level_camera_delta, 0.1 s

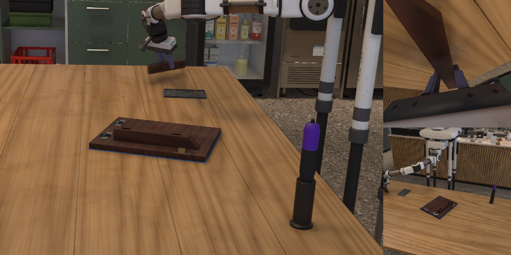R -68 536 2389, 25 89 38, -83 0 56, 32. Base. Camera 591, 1 31 95, 100 -5 0

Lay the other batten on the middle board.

R494480477490514507490 B500500500
